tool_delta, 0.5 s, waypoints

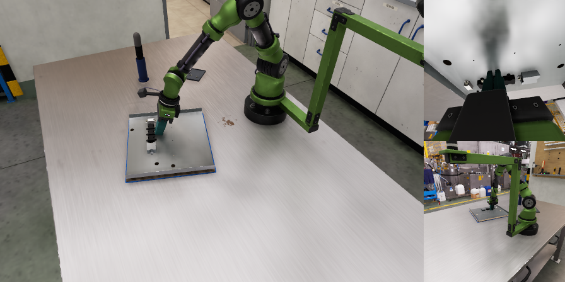R -185 721 849, -33 94 -5, 16 0 -99, 6. Camera 752, 0 67 74, 100 0 0

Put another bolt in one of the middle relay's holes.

R500500500500500500506
